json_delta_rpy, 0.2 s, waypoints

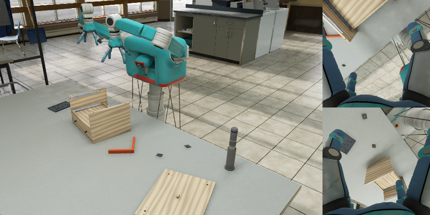R 332 -285 1184, 0 1 -100, -3 100 1, 126, tips 0 -70 124, 96 0 108, 0 70 124, -96 0 108. L 417 108 1157, 0 0 -100, 1 -100 0, 126, tips 0 70 124, 96 0 108, 0 -70 124, -96 0 109. Base. Camera 1348 1376 1588, -65 -63 -43, -70 71 0

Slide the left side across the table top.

{"right": {"position": {"x": 6.0, "y": 14.8, "z": -9.8}, "rotation": {"roll": 0.0, "pitch": 0.0, "yaw": 9.0}, "grip": 0.67, "thumb": {"thumb_x": 0.0, "thumb_y": 21.0, "thumb_z": 4.0}, "index": {"index_x": -5.0, "index_y": 0.0, "index_z": 4.0}, "middle": {"middle_x": 0.0, "middle_y": -31.0, "middle_z": 4.0}, "ring": {"ring_x": 5.0, "ring_y": 0.0, "ring_z": 4.0}}, "left": {"position": {"x": 4.7, "y": 9.5, "z": -9.8}, "rotation": {"roll": 0.0, "pitch": 0.0, "yaw": 0.5}, "grip": 0.64, "thumb": {"thumb_x": 0.0, "thumb_y": -22.0, "thumb_z": 4.0}, "index": {"index_x": -4.9, "index_y": 0.0, "index_z": 3.9}, "middle": {"middle_x": 0.0, "middle_y": 33.0, "middle_z": 4.0}, "ring": {"ring_x": 4.9, "ring_y": 0.0, "ring_z": 3.9}}}
